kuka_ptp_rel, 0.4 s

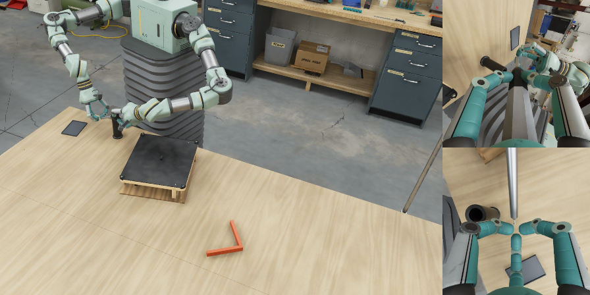R joints 84 20 -109 98 -107 52 -86, 473 36 119, 1 43 -90, 86 -47 -22, 10, tips 0 -13 133, 11 7 133, -11 6 133. L joints 58 59 -72 96 -67 64 -49, 475 181 204, 2 -86 -52, 72 -35 60, 22, tips 0 18 145, 12 -8 146, -21 -13 146. Torso joints 413. Base. Camera 1358 1321 1162, -65 -45 -61, -61 79 8

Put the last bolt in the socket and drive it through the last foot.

R: GRIP(10.1)
L: PTP_REL {A1 9.71, A2 4.75, A3 -3.95, A4 -3.48, A5 -9.16, A6 12.53, A7 6.85}
L: GRIP(6.7)
L: SET_thumb({thumb_x 0.0, thumb_y 0.1, thumb_z 0.1})
L: SET_index({index_x -0.2, index_y 0.0, index_z -0.1})
